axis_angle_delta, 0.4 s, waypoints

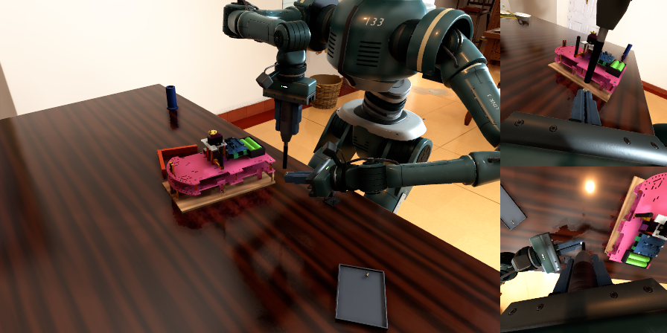R 434 83 239, 0 0 -100, 34 -94 0, 31. L 430 100 104, 33 -89 -31, -94 -35 0, 2. Base. Camera 1024 696 634, -53 -68 -51, -79 62 0

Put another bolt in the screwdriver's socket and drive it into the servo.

right position: 0.0 0.0 0.1; gripper: 0.0
left position: 0.0 5.5 0.0; rotation: 1.00 0.05 -0.04 10.6; gripper: 0.0
